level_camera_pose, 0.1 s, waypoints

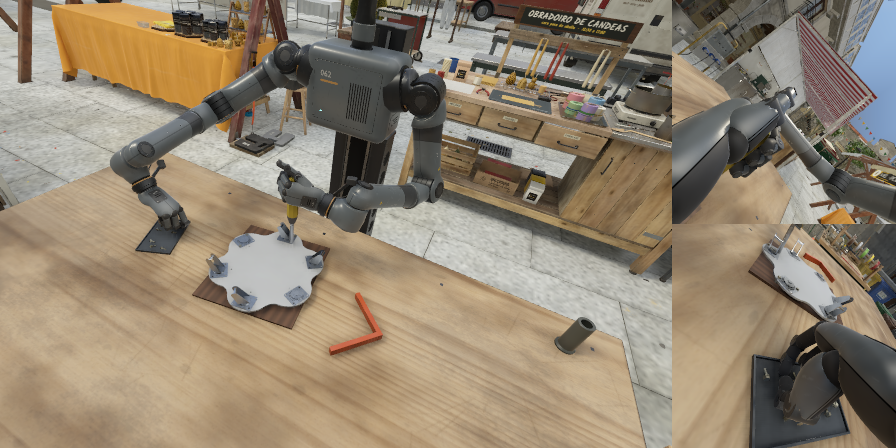R -419 683 757, 2 100 -1, 86 -2 -51, 0, tips 18 39 107, 25 54 108, 6 44 66, -13 42 59. L -91 461 777, -54 -13 83, 82 16 55, 0, tips 70 -93 79, 24 -39 72, 6 -38 71, -13 -34 66. Camera 690, 7 63 77, 99 -11 0
R395671439502600499586498449000t500500500i500500500m500500500r500500500 L477615444446487583582516555000t500500500i500500500m500500500r500500500

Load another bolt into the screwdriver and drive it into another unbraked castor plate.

R395671439502600499586498449001t500501500i500498499m500500501 L477616444446485583582515555000t497498500i500499496m500498494r500497495
